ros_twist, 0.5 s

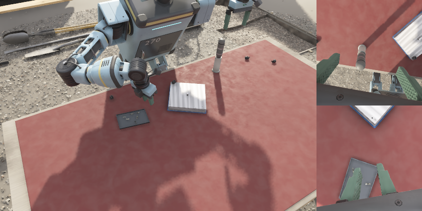R 437 -246 122, -8 24 -97, 94 34 1, 30. L 353 288 334, 0 -6 -100, -1 -100 6, 110. Base. Camera 1199 -614 909, -63 35 -70, 48 88 1

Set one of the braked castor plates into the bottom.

right_twist: {linear: {x: 0.000, y: 0.000, z: 0.000}, angular: {x: 0.00, y: 0.00, z: 0.00}}
right_gripper: {position: 0.030}
left_twist: {linear: {x: 0.039, y: 0.087, z: 0.015}, angular: {x: -0.20, y: -0.05, z: -0.06}}
left_gripper: {position: 0.110}
cmd_vel: {linear: {x: 0.000, y: 0.000}, angular: {z: 0.000}}
